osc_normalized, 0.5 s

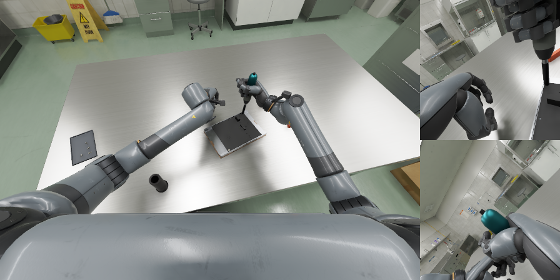R 602 -95 186, 4 100 2, 100 -4 3, 0, tips 38 59 105, 24 38 69, 6 37 69, -13 33 63. L 622 -20 53, 7 -20 -98, -98 15 -10, 1, tips 18 -34 107, 25 -59 109, 6 -44 75, -13 -40 66. Base. Head 0 60. Camera 117 0 612, 50 0 -87, 0 -100 0

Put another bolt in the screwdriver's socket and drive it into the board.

[-0.245, -0.135, 0.019, 0.190, -0.361, -0.001, 1.00, 0.000, 0.000, 0.000, 0.000, 0.000, 0.000, 0.000, 0.000, 0.000, 0.000, 0.000, 0.000, -0.283, 0.689, -0.026, -0.080, 0.037, 0.737, 0.98, 0.000, 0.000, 0.000, 0.000, 0.000, 0.000, 0.000, 0.000, 0.000, 0.000, 0.000, 0.000, 0.000, 0.000, 0.000, 0.000, 0.000]
